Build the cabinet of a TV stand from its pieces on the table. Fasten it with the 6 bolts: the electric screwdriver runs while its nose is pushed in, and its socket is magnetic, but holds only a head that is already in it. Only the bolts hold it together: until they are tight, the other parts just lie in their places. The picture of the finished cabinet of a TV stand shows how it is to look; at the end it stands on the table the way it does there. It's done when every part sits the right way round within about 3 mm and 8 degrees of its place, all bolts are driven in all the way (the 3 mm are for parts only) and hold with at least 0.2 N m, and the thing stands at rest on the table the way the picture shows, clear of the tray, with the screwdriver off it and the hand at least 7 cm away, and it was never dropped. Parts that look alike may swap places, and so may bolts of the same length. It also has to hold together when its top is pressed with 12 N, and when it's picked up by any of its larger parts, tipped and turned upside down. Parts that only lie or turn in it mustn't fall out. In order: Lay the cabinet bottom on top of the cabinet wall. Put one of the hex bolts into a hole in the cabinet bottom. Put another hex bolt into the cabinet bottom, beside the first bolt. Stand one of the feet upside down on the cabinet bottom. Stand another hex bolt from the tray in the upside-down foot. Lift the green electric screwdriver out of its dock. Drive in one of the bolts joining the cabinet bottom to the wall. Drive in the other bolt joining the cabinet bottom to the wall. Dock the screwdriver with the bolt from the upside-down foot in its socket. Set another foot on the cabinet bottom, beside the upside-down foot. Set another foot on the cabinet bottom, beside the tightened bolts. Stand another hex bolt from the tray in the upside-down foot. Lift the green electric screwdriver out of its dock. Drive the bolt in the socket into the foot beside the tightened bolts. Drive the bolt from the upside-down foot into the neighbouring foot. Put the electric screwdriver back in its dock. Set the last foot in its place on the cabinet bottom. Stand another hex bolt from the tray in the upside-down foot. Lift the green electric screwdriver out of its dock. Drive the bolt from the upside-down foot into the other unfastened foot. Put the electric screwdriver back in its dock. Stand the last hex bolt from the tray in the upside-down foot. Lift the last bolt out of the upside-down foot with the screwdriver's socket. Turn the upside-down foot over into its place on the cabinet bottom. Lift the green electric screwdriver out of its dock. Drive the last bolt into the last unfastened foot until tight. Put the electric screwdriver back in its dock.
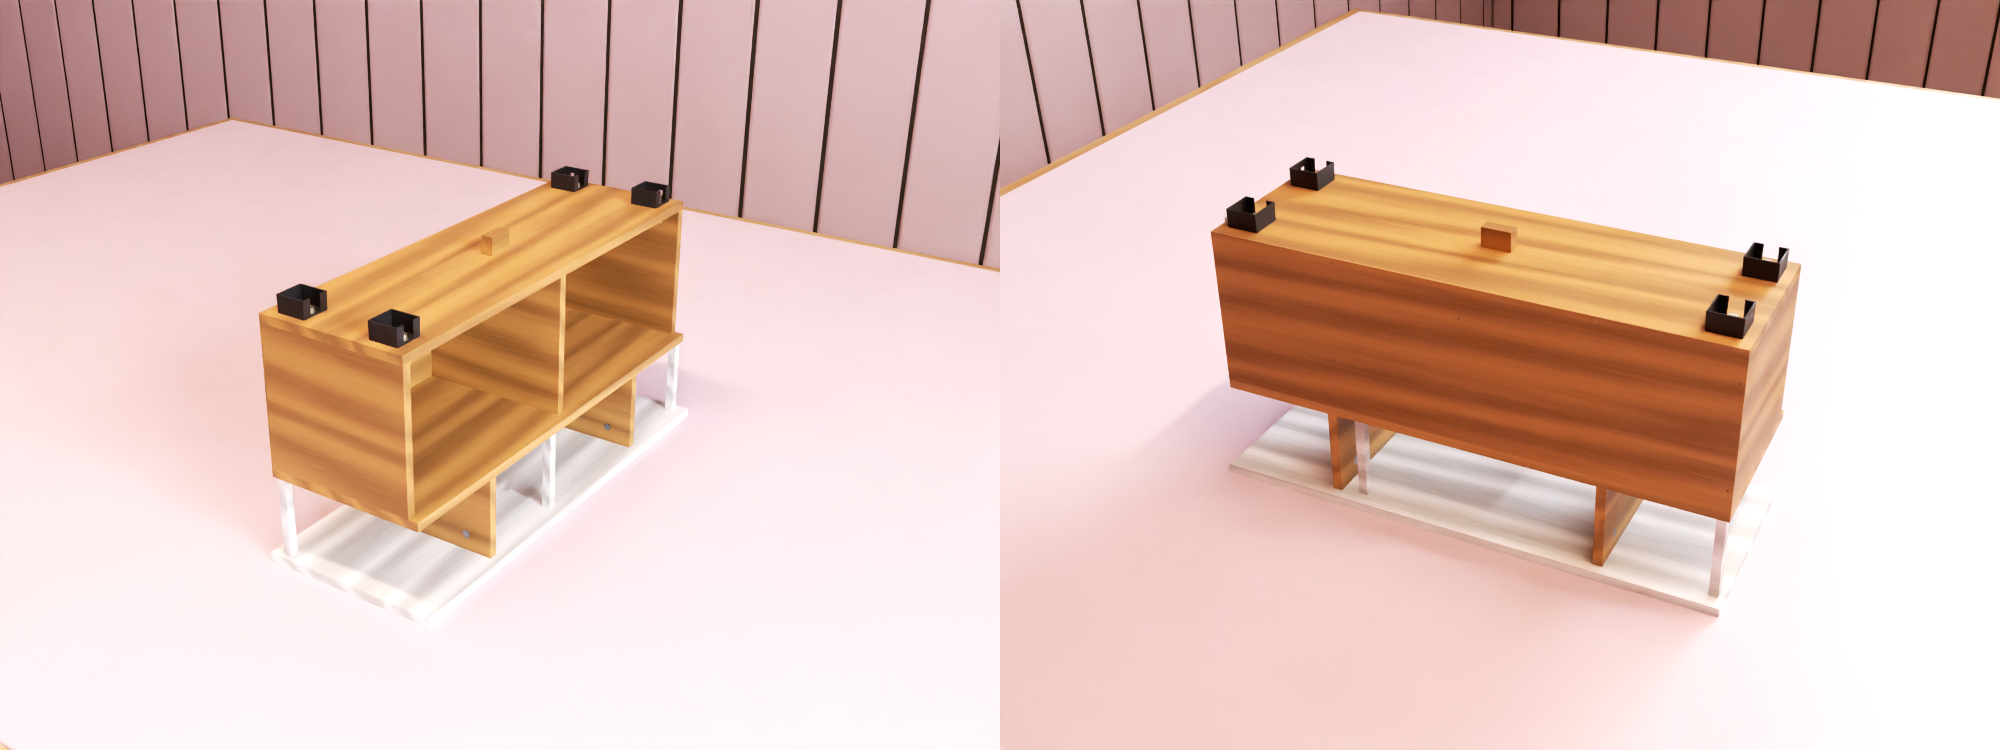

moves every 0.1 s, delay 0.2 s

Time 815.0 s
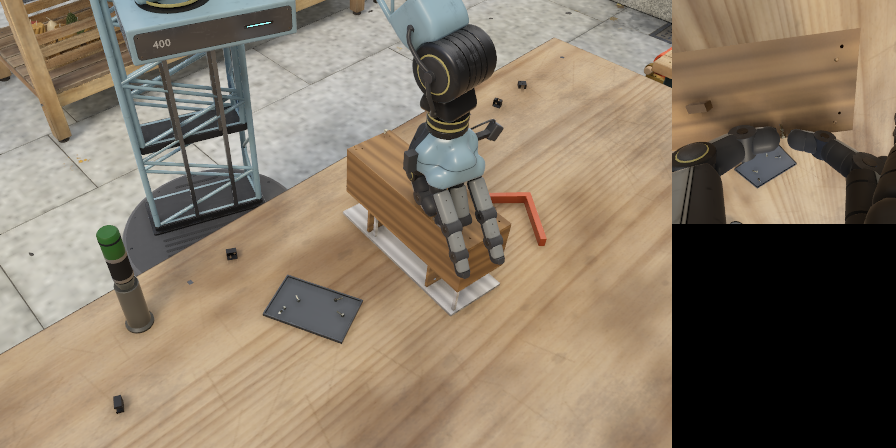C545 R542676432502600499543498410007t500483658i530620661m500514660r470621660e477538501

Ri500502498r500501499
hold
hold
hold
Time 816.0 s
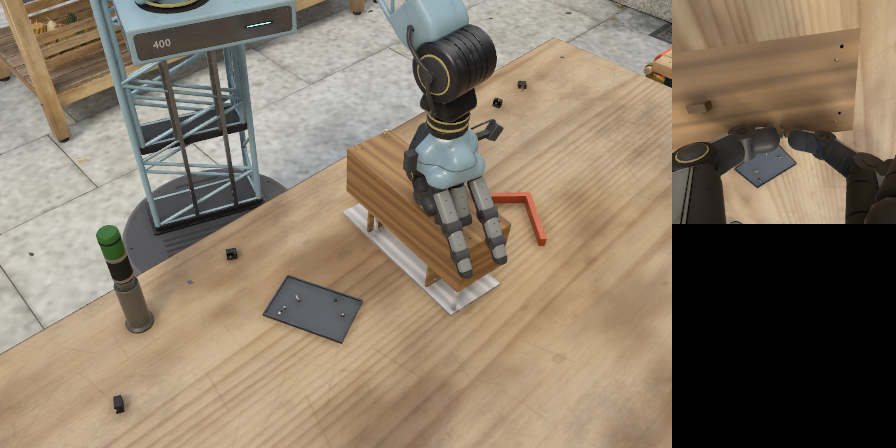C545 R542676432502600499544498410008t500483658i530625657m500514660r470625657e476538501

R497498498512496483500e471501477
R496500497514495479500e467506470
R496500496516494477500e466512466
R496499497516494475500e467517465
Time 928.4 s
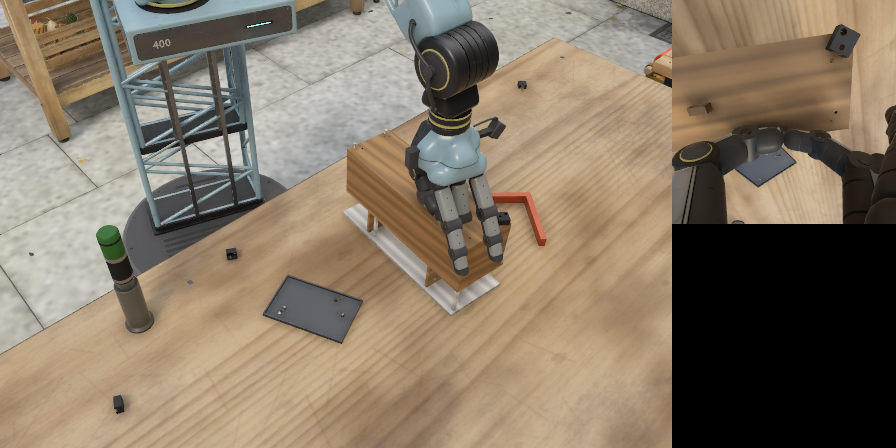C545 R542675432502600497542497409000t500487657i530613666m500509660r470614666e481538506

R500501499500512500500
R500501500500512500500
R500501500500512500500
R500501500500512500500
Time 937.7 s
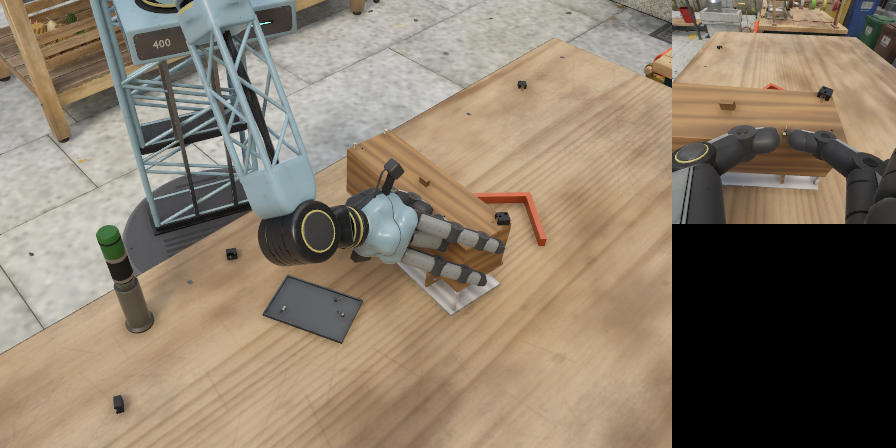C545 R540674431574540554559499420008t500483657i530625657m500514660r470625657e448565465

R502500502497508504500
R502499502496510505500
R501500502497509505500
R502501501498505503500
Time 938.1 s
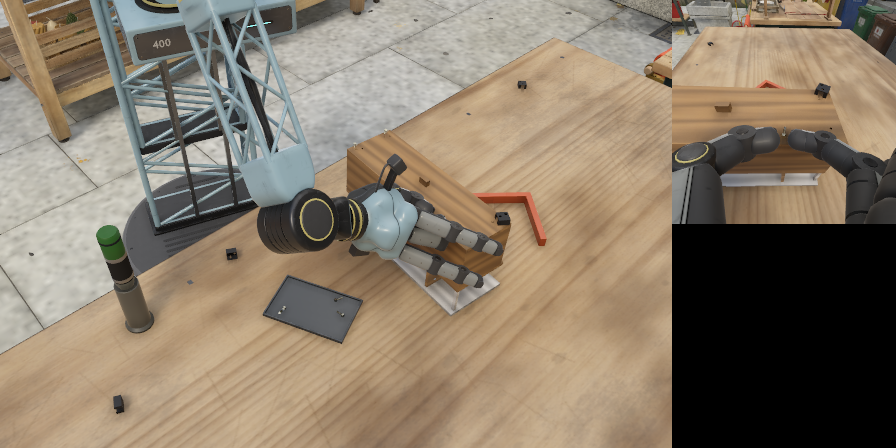C545 R541675432577545546552499414008t500483657i530625657m500514660r470625657e448559468

R502502501
hold
hold
hold
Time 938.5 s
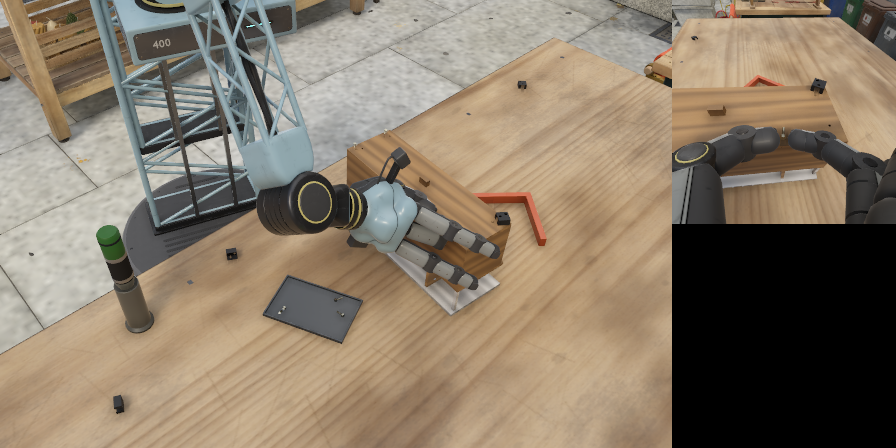C545 R542675432577548542548499412008t500483657i530625657m500514660r470625657e448557470

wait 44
Rt500503500m500497500
Rt500505500m500495500
Rm500495500
Rt500504500m500495500
Rt500504500m500496500
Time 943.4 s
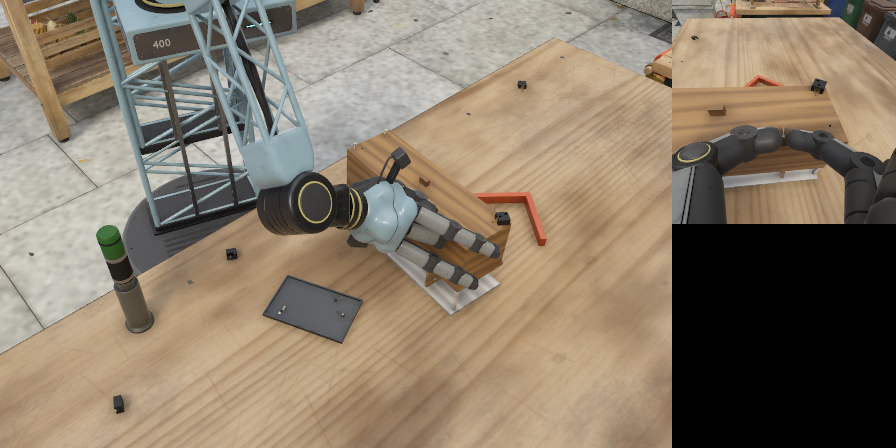C545 R542675432577548542548499412000t500487658i530625657m500510660r470625657e448557470

Rt500499500m500499499
Rt500501499i500497503m500497498r500497503
Rt500501499i500494505r500495504
Ri500494505r500495505
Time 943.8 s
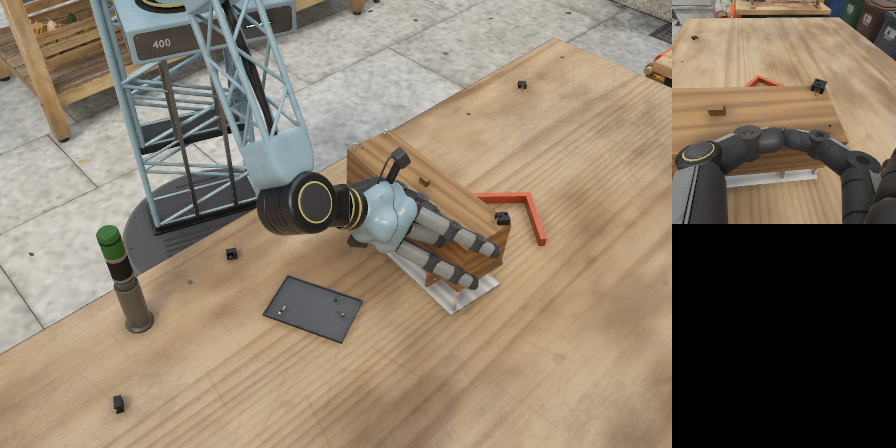C545 R542675432577548542548499412000t500488658i530625657m500509660r470625657e448557470

R500498500i500496503m500497499
R500496500i500496503r500495504
R500495500i500496503r500497503
R500495500i500496503
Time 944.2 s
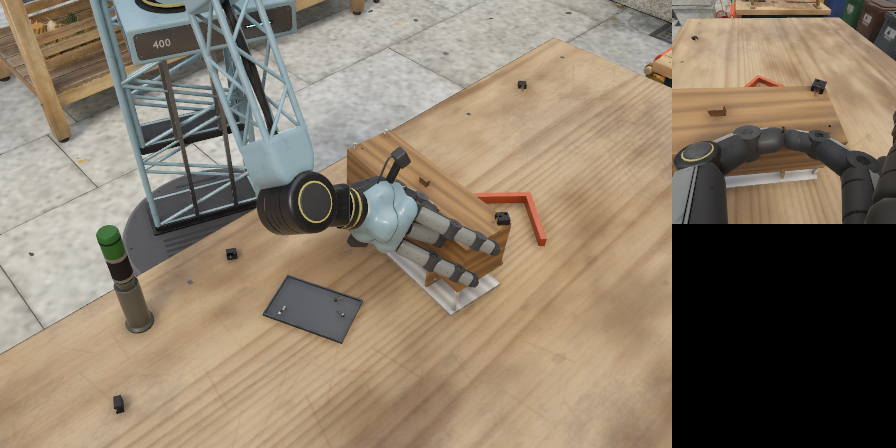C545 R542675432577548542548499412000t500488658i530618662m500508660r470619662e448556470

Rr500499501
Rr500500499
Rr500501499
Rr500501499
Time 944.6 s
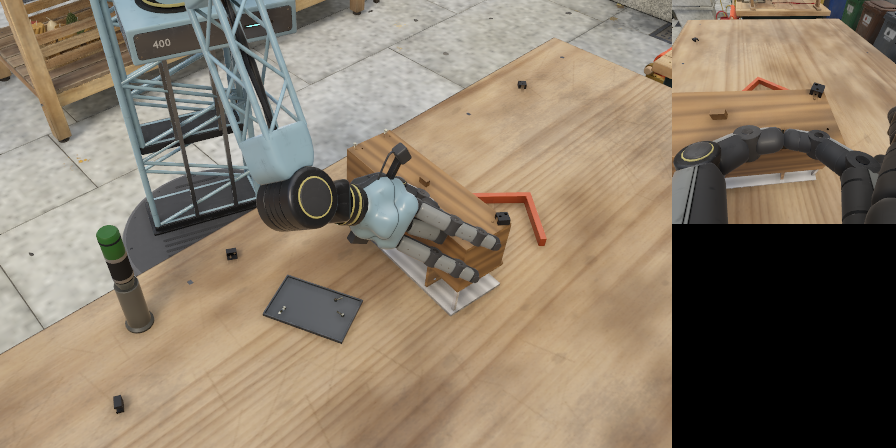C545 R542673432577548542548499412000t500488658i530615665m500508660r470616664e448555470

Rr500498502
hold
Rr500498502
Rr500502499
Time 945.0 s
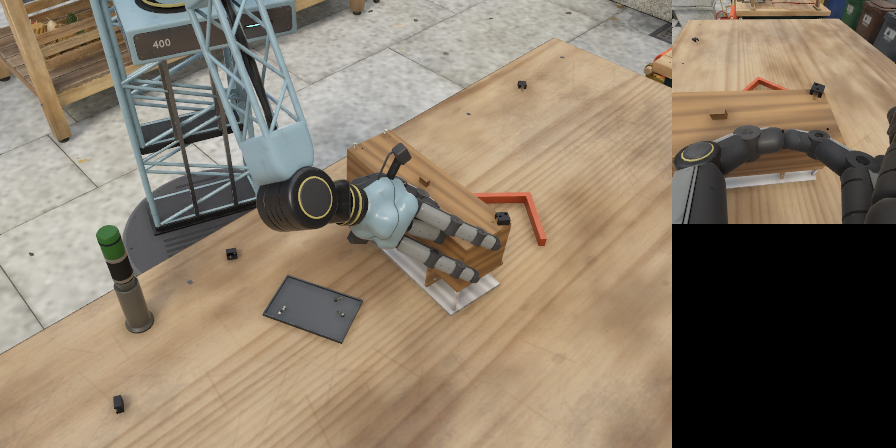C545 R542673432577548542548499412000t500488658i530615665m500508660r470616664e448555470

Rr500503497
hold
Rr500500499
Rr500497502
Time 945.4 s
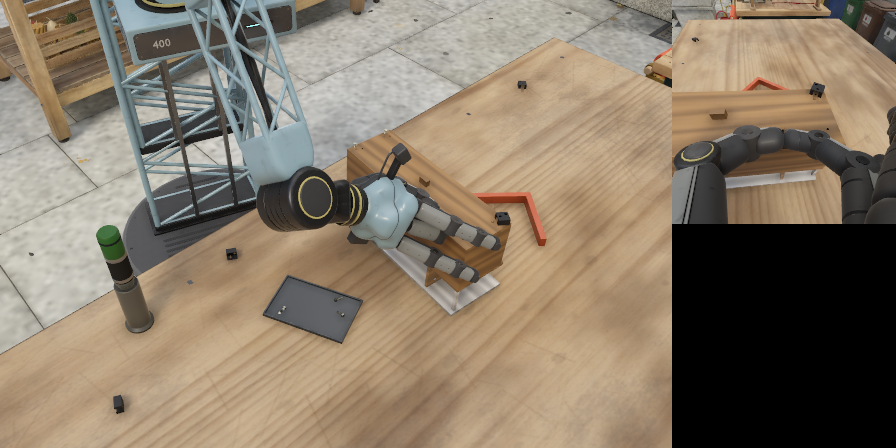C545 R542673432577548542548499412000t500488658i530615665m500508660r470617664e448555470

hold
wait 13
R500501500
R500503500
R500504500
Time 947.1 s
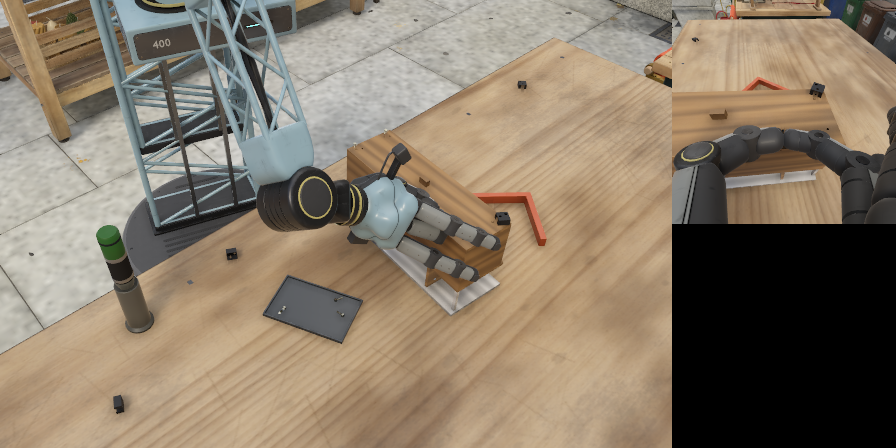C545 R542674432577548542548499412000t500488658i530615665m500508660r470614665e448555470

R500504500
Rt500501500i500501500m500498499r500501499
Rt500498500i500505496m500502499r500505496
Rt500496500i500508493m500505500r500509493
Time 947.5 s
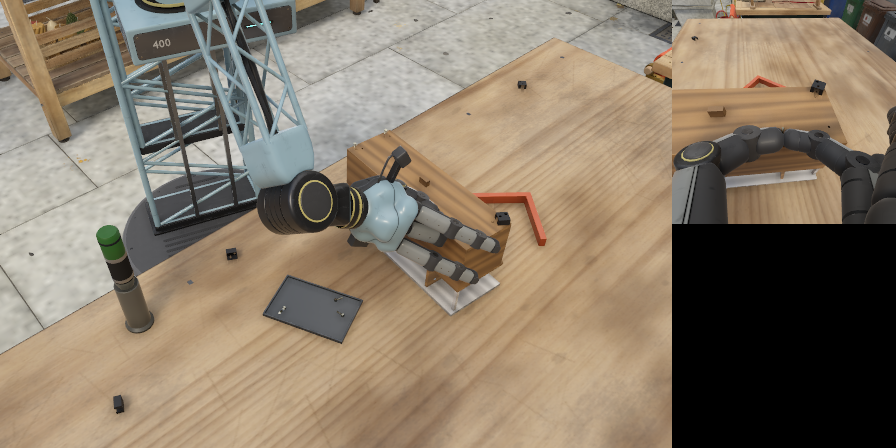C545 R542675432577548542548499412000t500488658i530615665m500508660r470614665e448556470

R500500501t500495500i500506495m500506500r500509493
Ri500508493
Rt500498500r500503497
hold
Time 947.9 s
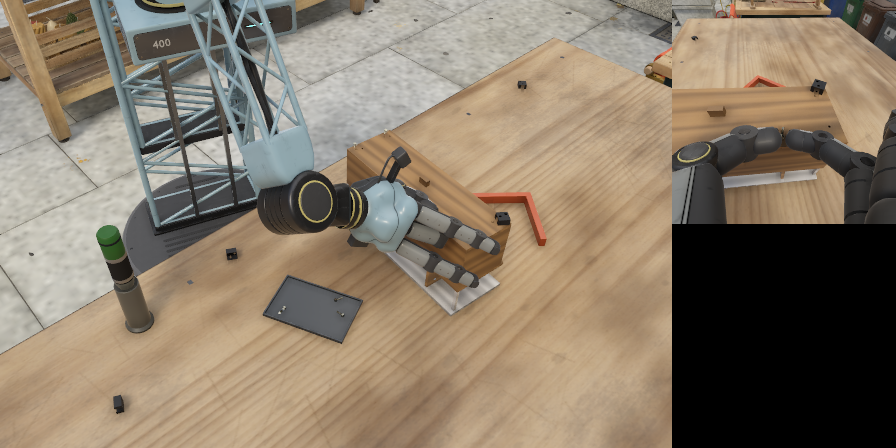C545 R542675432577548542548499412006t500484658i530620661m500513660r470623658e448556470

Ri500504496r500501499
hold
Ri500504496
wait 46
R499499500
R498497499
R498496499
hold
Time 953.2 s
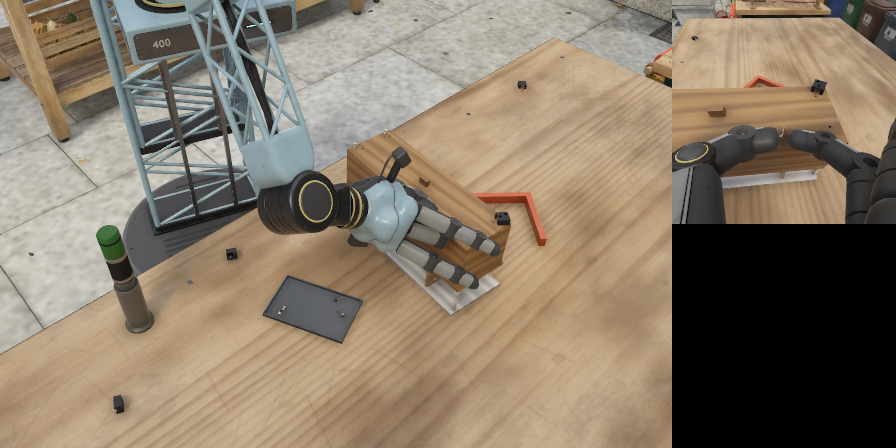C545 R542675432577548542548499412008t500483658i530622660m500514660r470625657e448556470

R500500500
R501501500
hold
hold
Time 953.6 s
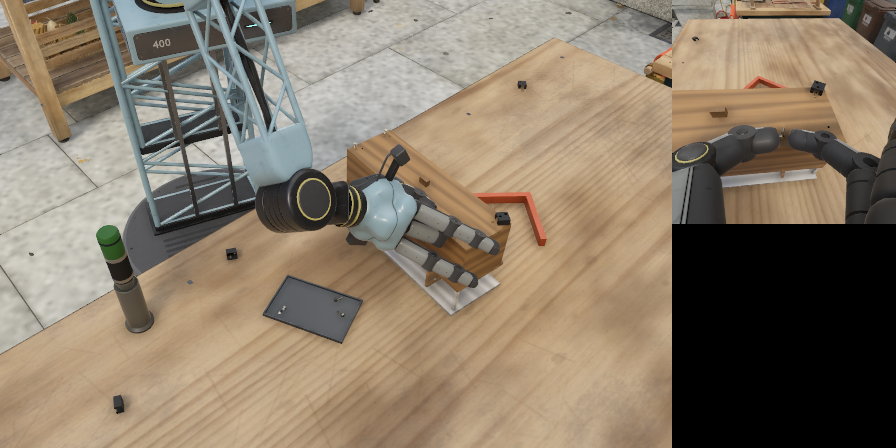C545 R542674432577548542548499412008t500483658i530622660m500514660r470625657e447556470

hold
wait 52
R499500501500502500500
R499501502500506500500e499492505
R500502503500508500500
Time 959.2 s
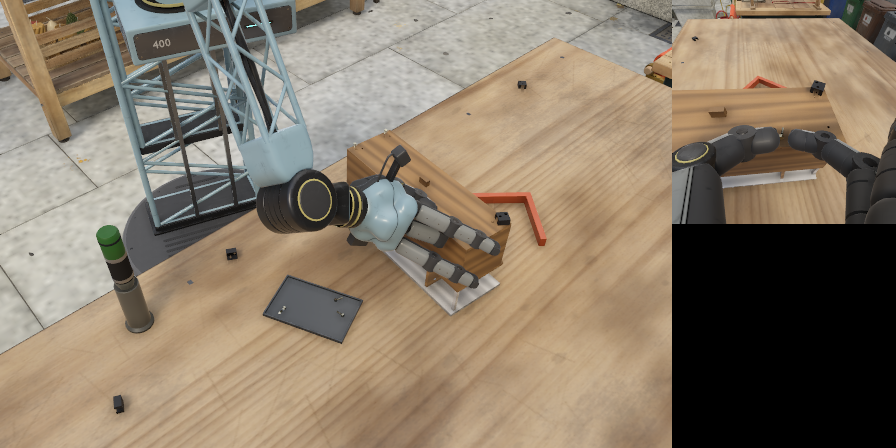C545 R542674432578548541547499412008t500483658i530622660m500514660r470625657e447556470

R502503503500506500500
R502502501
R501501500
hold
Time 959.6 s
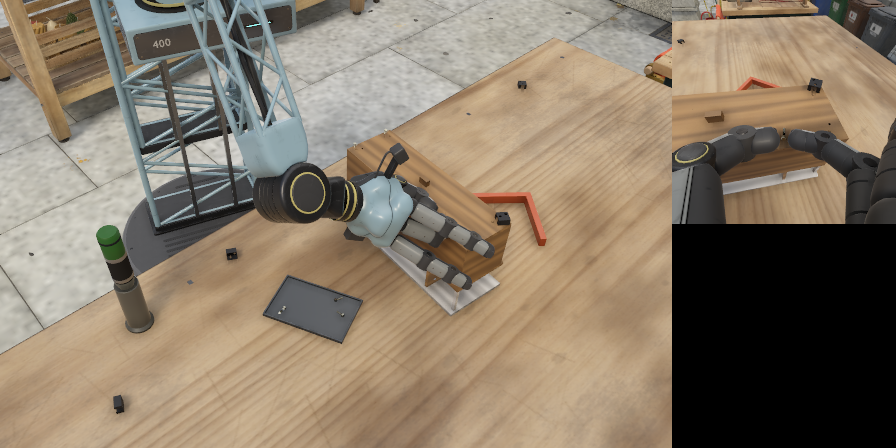C545 R542675433581548535540499408008t500483658i530622660m500514660r470625657e447553471

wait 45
R499499499
hold
hold
hold
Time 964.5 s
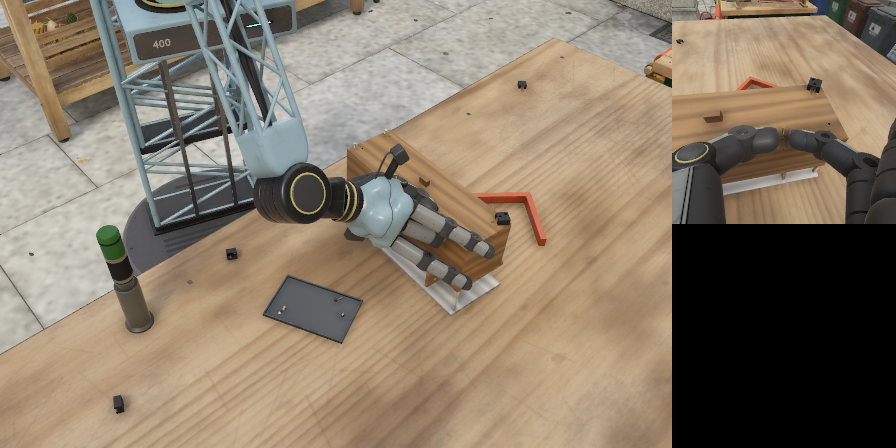C545 R542675432581548535540499408008t500483658i530622660m500514660r470625657e447553471

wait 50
Rt500502500i500503497m500498500
Rt500505500m500495500
Rm500495500
Rt500504500m500495500
Rt500504500m500496500
Rt500501500m500499499
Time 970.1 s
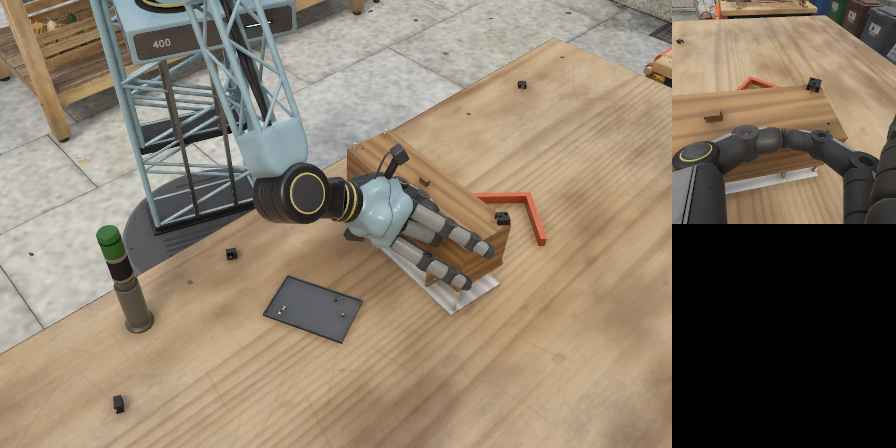C545 R542675432581548535540499408000t500488658i530621661m500510660r470625657e447553471

Ri500502498m500497498r500497503
Rt500501499i500501499r500495505
Ri500499500r500494505
R500498500m500497499r500494505
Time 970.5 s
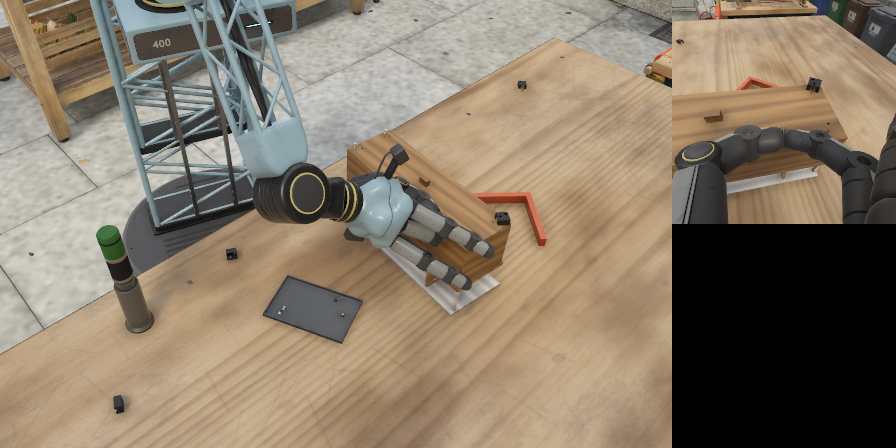C545 R542675432581548535540499408000t500488658i530620662m500509660r470623658e447553471

R500497500i500501499r500497502
R500495500i500503498r500496503
R500495500
Rr500497502
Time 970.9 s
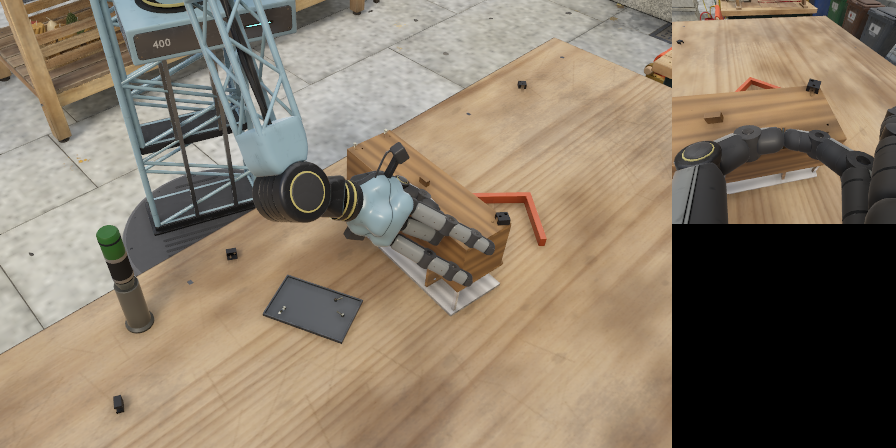C545 R542674432581548535540499408000t500488658i530615665m500508660r470617663e447553472

hold
Rr500499501
hold
hold
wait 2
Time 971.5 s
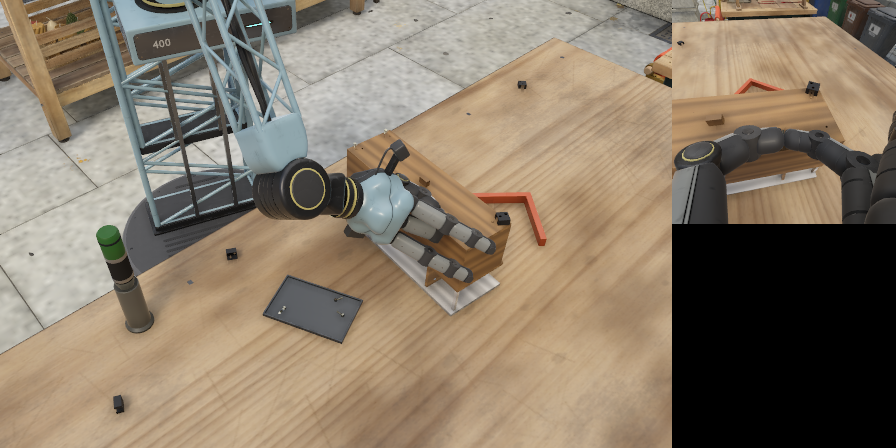C545 R542673432581548535540499408000t500488658i530619662m500508660r470614666e447552472

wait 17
R499501500
R499502500
R500504500
R500504500
Rt500500499i500501499m500498499r500501499
Rt500498500i500503497m500502499r500506495
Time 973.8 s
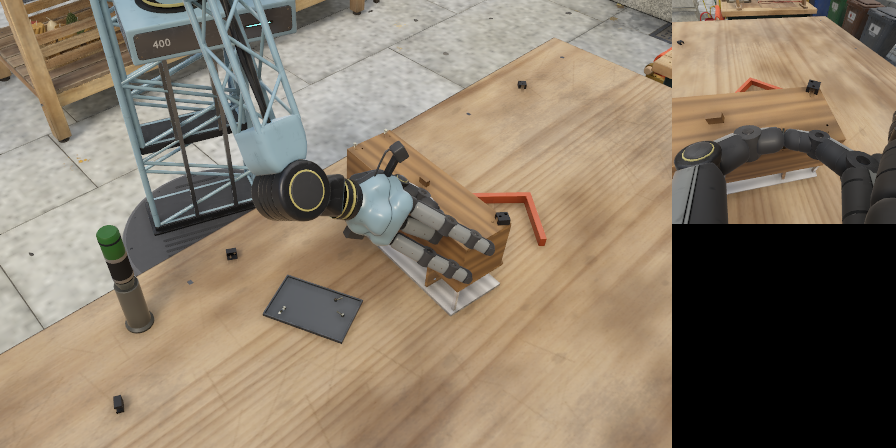C545 R542675432581548535540499408000t500488658i530619662m500508660r470614666e447553471

Rt500495500i500505495m500505500r500509492
Ri500505495m500506500r500509492
Rr500506495
hold
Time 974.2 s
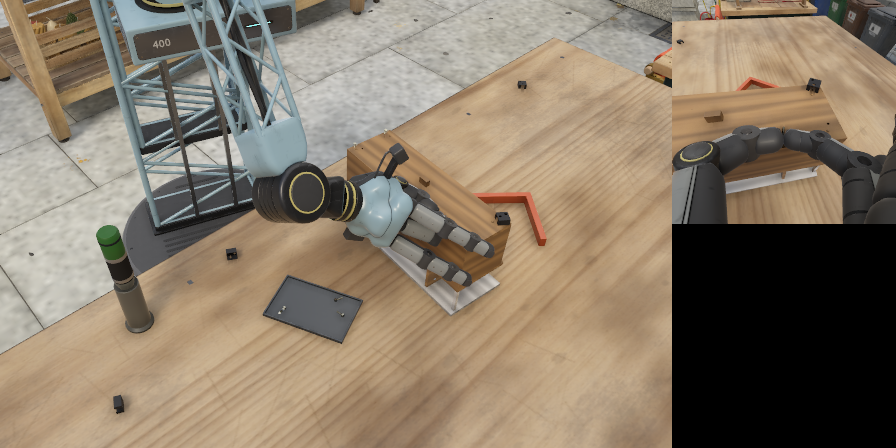C545 R542675432581548535540499408000t500487658i530621660m500510660r470619662e447553471

hold
Ri500501500
hold
hold
hold
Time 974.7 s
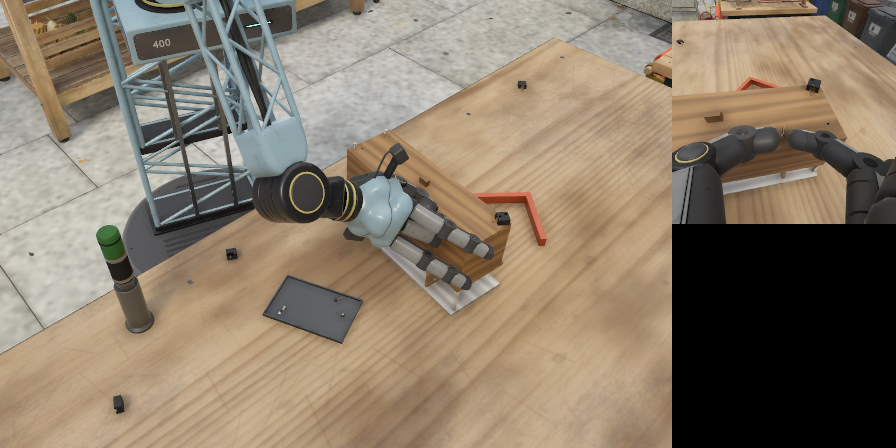C545 R542675432581548535540499408008t500484658i530625656m500514660r470625657e447553471

hold
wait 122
R499497500500501500500
R499496500500502500500
R499498501500503500500
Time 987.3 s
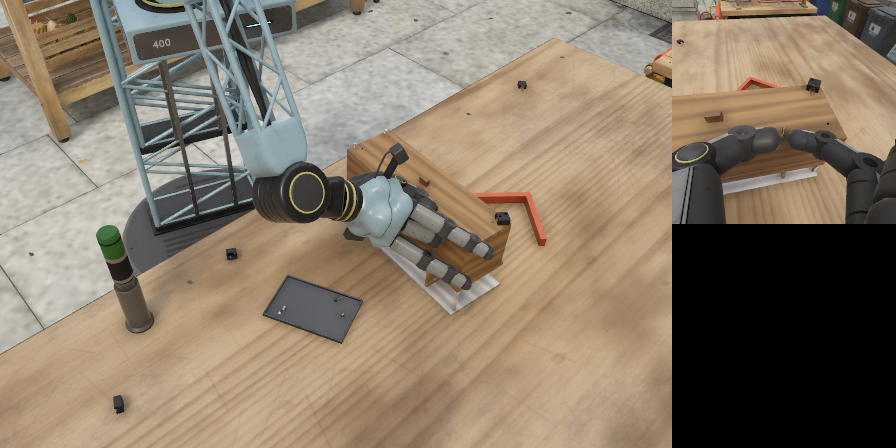C545 R542675432581548534540499408008t500483658i530625657m500514660r470625657e446553472

R500501501500503500500
hold
R500500500
hold
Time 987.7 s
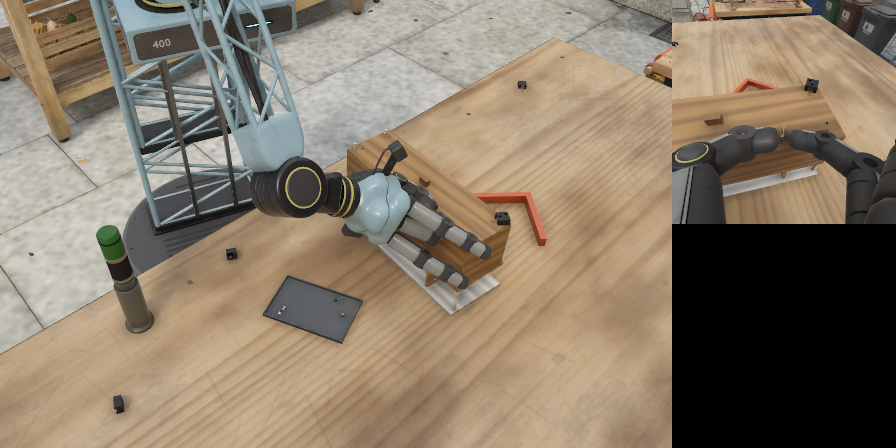C545 R542674432582548532536499407008t500483658i530625657m500514660r470625657e446552472

hold
R500500500
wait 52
R502502501
R503503501
R503503501
hold
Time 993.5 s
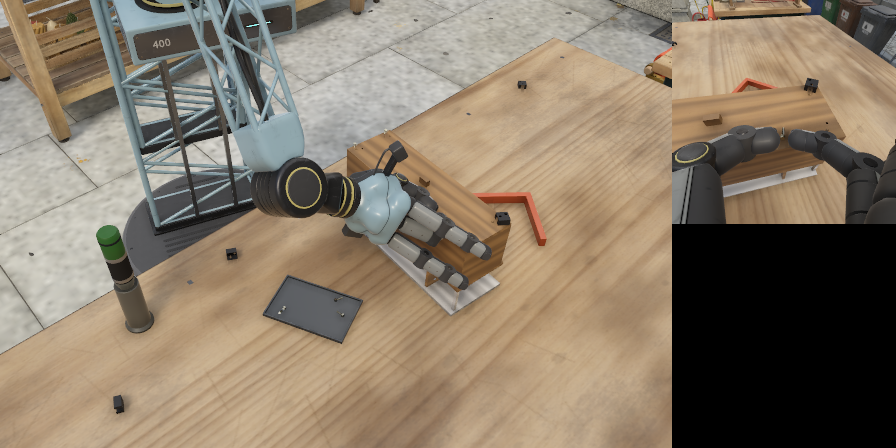C545 R542675433582548532537499407008t500483658i530625657m500514660r470625657e446552472

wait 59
R499500500
hold
hold
hold
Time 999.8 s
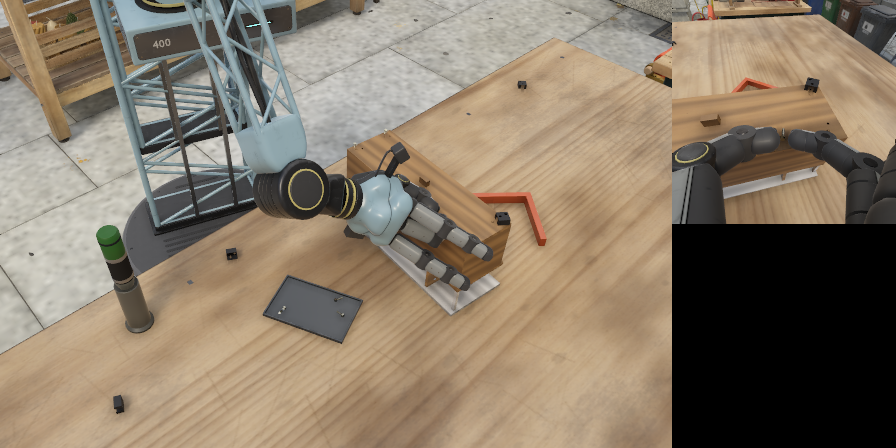C545 R543675433582548532536499407008t500483658i530625657m500514660r470625657e446552472

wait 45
Rm500499500
Rt500504500m500496500
Rt500505500m500495500
Rm500495500
Rt500504500m500495500
Rt500504500
Rt500499500m500498499
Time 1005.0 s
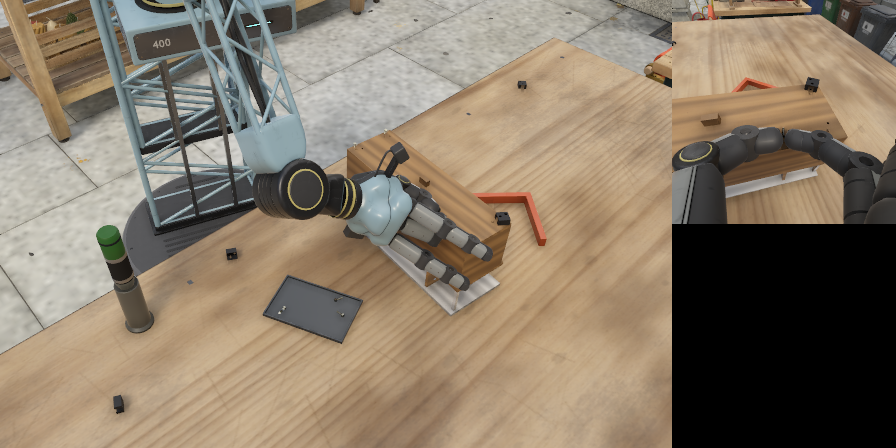C545 R543675433582548532536499407000t500488658i530625657m500510660r470625657e446552472

Rt500500499i500497502m500497498r500496504
Rt500501499i500496504m500495497r500493506
R499498500i500495504m500496498
R499497501i500493505r500497503
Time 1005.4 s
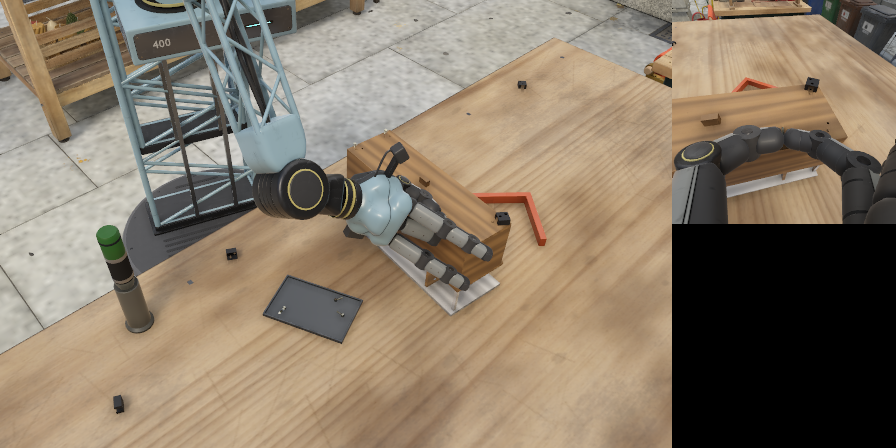C545 R543675433582548532536499407000t500487658i530623658m500509661r470624658e446552472

R500495500i500495504r500497502
R501494500i500495504r500497502
hold
Rr500498502
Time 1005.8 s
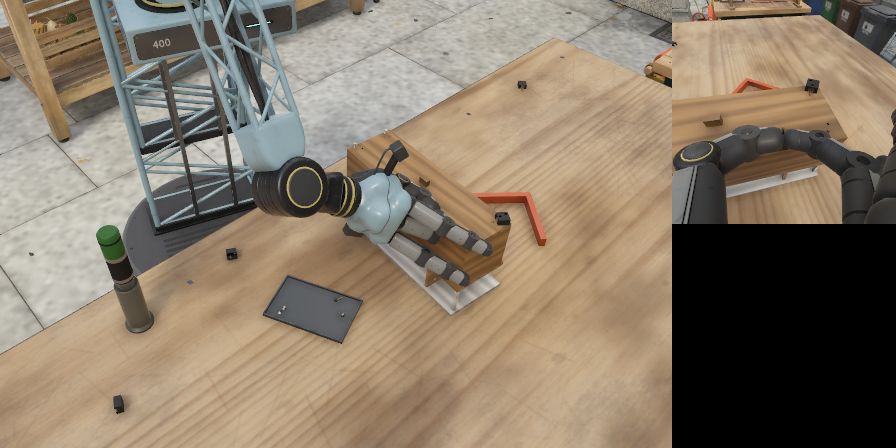C545 R542674433582548531536499407000t500487658i530617663m500509661r470617663e446551473

Rr500498501
hold
Rr500500499
Rr500501500
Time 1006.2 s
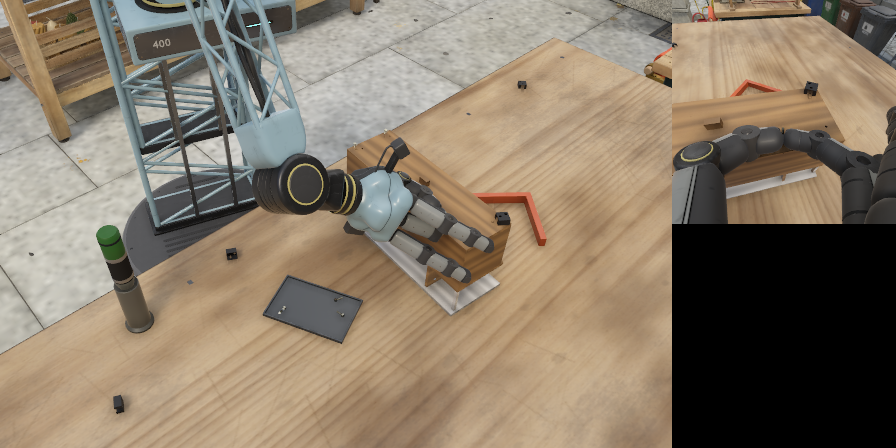C545 R543673433582548532536499407000t500487658i530614665m500509661r470614666e446551473

hold
Rr500499501
Rr500501499
Rr500504497
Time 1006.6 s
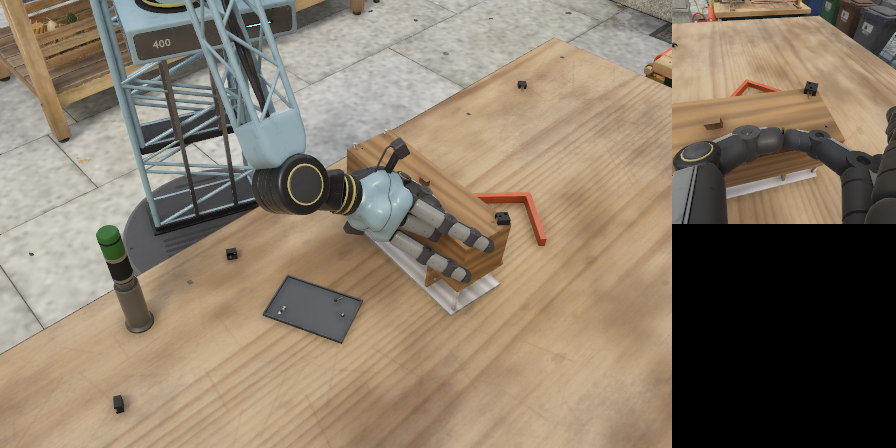C545 R543673433582548532536499407000t500487658i530614666m500509661r470616665e446551473

Rr500501499
hold
Rr500500499
Rr500499501
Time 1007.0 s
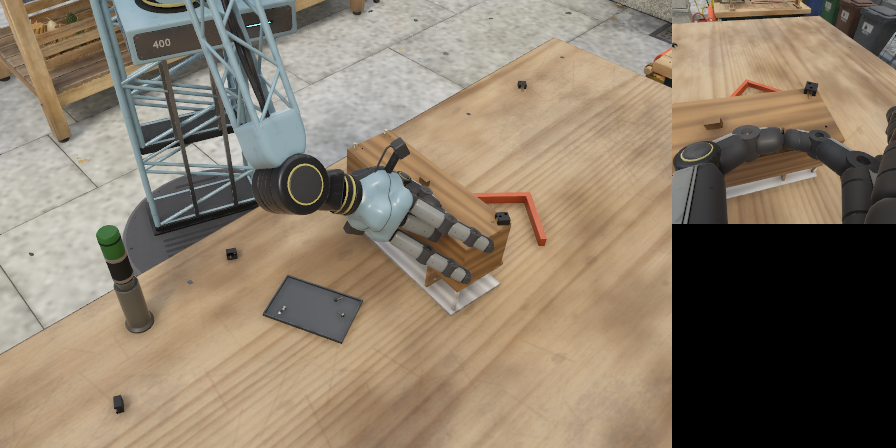C545 R543673433582548532536499407000t500487658i530614666m500509661r470616665e446551473

Rr500499501
hold
Rr500499501
hold
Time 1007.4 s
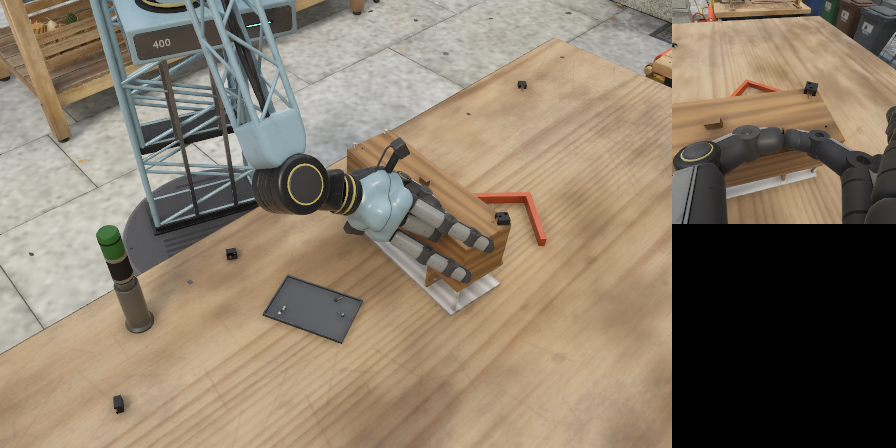C545 R543673433582548532536499407000t500487658i530614666m500509661r470615665e446551473

Rr500500499
Rr500502498
Rr500502498
Rr500499500
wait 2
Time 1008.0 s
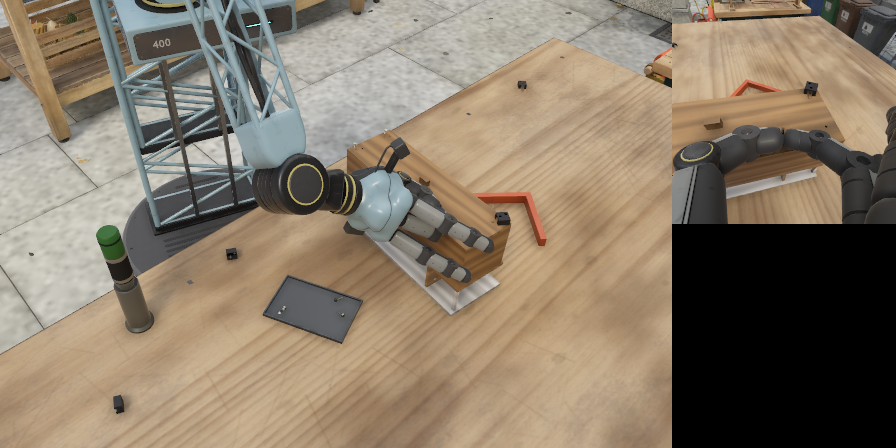C545 R543673433582548532536499407000t500487658i530614666m500509661r470613665e446551473

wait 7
R499499500t500503498
R498495499i500498501m500496498r500498502
R498490498500500501500i500496502r500497502
R503487497498500504500i500496503r500496503
R510488497496500509500i500495503r500495503
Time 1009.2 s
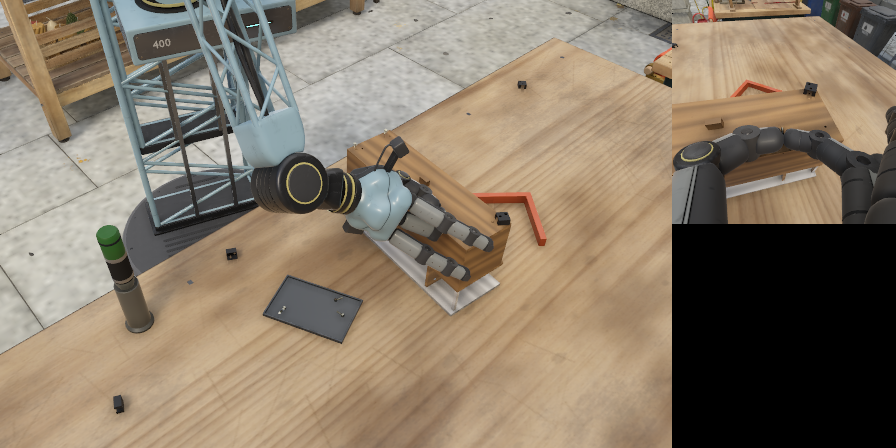C545 R542672432582548532536499407000t500487658i530613666m500509661r470613666e445551473

R514490499495500514500m500495497r500496503
R514491500494500517500
R513493501493500518500
R513494501492499519500r500499501
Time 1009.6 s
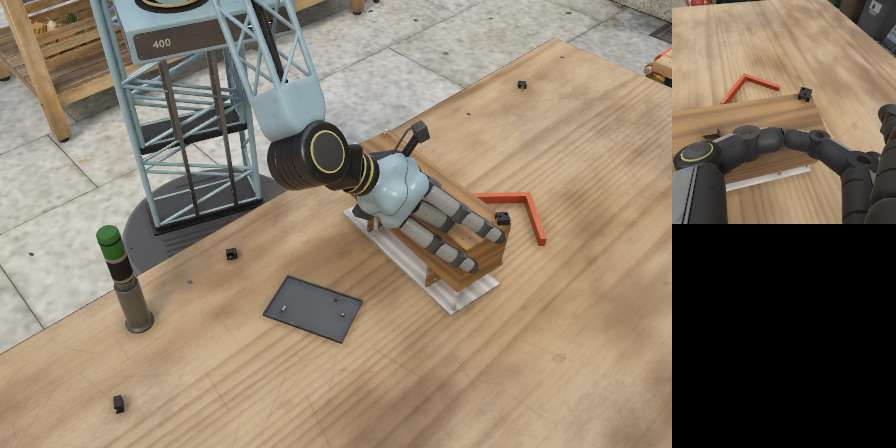C545 R546668432572563528537500407000t500487658i530607670m500509661r470608669e453543482

R513495501492499519500i500499501
R513496501492500520500
R513496501492500520500e540495534
R514497501492500519500
